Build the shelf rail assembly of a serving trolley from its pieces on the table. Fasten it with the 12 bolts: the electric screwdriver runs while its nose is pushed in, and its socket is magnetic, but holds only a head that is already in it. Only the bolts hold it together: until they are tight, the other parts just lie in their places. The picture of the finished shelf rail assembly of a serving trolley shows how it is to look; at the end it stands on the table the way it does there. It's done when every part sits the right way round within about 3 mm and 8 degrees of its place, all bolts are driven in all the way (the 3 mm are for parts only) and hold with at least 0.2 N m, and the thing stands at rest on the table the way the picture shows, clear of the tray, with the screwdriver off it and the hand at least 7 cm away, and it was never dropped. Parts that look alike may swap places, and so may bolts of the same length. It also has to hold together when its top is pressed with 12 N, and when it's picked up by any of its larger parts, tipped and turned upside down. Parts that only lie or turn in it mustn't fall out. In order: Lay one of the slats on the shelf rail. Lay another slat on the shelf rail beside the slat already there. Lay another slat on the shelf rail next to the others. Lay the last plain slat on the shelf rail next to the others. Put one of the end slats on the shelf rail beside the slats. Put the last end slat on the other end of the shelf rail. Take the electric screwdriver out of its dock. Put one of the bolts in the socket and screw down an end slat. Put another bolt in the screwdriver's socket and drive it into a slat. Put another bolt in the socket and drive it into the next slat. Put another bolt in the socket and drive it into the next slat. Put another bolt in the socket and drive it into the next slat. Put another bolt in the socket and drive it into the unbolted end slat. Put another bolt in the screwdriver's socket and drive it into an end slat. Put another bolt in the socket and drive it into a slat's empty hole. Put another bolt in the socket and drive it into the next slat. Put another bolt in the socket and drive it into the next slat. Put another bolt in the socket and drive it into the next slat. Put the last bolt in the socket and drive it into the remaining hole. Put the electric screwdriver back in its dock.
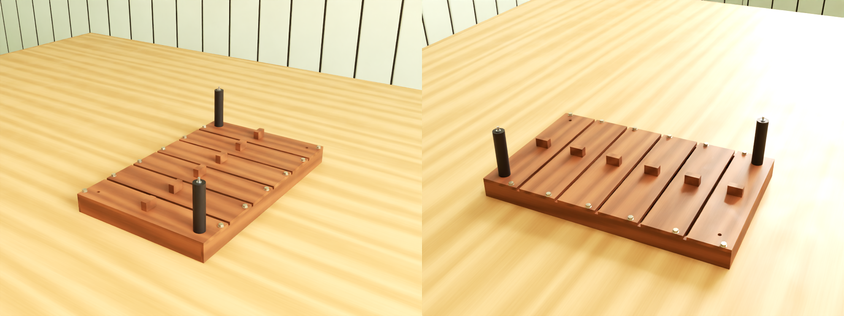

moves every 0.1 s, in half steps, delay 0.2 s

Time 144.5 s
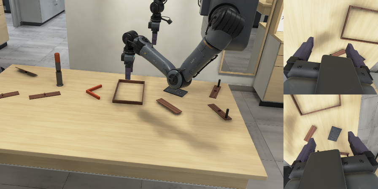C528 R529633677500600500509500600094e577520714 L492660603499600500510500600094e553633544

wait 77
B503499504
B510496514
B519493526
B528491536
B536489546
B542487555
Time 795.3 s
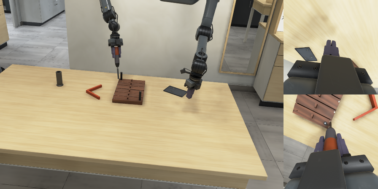C528 R467675709512592463414491449034e431560785 L583694609491598515420502440002e609618686

hold
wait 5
R500498498e497494490
hold
Re495492489
hold
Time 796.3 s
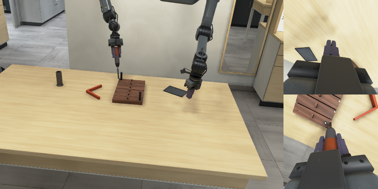C528 R467675709512592463414491449034e430560784 L583694609491598515420502440002e609618686

R498496500
hold
hold
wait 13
R496488496504500500500 L499498494500504502500
R487470489510500503500 L496498482498512504500
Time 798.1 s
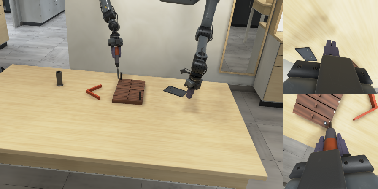C528 R467675709512592463414491449034e430559782 L583694609491598515420502440002e609619686

R479456476519500506500e493488475 L495496478498514504500
R478448468525502507500
R486446463523502507500
R498452464519502506500 L500502502
R522460461
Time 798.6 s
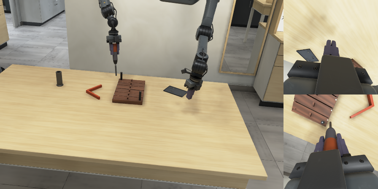C528 R463667705509597475414495449034e428557777 L583693606490598515416500446002e608617682

R550470460496502498500
R574480461485502496500
R590486459481502494500
R597492454479502492500e508526467
R597498452477502491500
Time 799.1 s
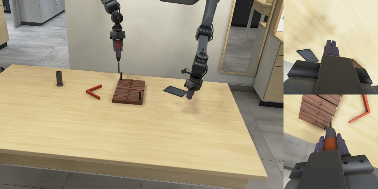C528 R472657694507597478413495450034e428560766 L583694606490598515416500446002e608617682

R594502457477504491500
R592502459477504491500e516544468
R594502457477502491500
R597504454477502493500
R598508456477502493500
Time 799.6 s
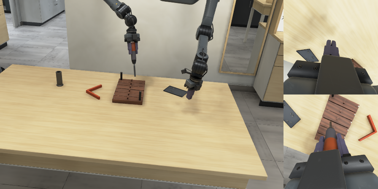C528 R499657682514590458411492454034e432570756 L583694606490598515416500446002e609616682

R596510457475502491500e539558469
R592512457475502491500
R591512453477502491500
R595516453477502491500e565564452
R599516450477502491500
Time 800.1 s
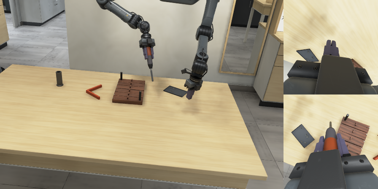C528 R526660670519577439410489458034e442587747 L583694606490598515416500446002e608616682

R599518450477502493500
R597518448475502493500e591554449
R591516449477500493500
R581514454479500492500
R562512465483502494500
